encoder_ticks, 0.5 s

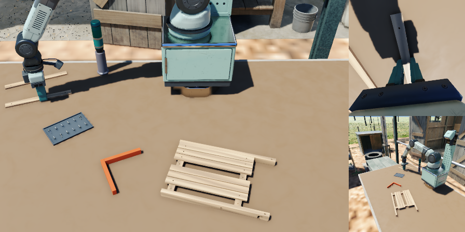R joints 82 67 2 80 -3 33 -8, 91 -584 16, 0 0 -100, 94 33 0, 20. Camera 1209 -91 915, -74 0 -67, 1 100 0
2977,2810,2067,2954,2018,2429,1958,20

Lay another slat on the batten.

2977,2793,2067,2963,2018,2437,1958,11
